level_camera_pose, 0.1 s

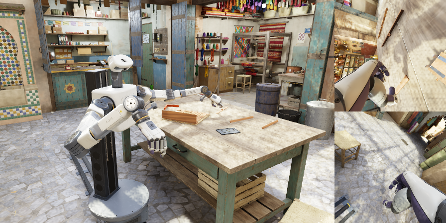R -45 426 853, 0 100 0, 78 0 -63, 21, tips 15 22 125, 15 72 125, 7 43 75, -10 40 66, -21 39 59. L 460 554 2016, 33 82 46, -81 0 58, 19, tips 17 -23 106, 17 -71 107, 7 -43 74, -10 -40 66, -21 -39 60. Base. Camera 609, 0 28 96, 100 1 0
R489607463500600500578500437021t500500500i500500500m500500500r500500500l500500500 L615638754533582546419500558019t500500500i500500500m500500500r500500500l500500500 B500500500

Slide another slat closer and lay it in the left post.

R489607463501600500578500437021 L615644755533582547418500557019t500500499
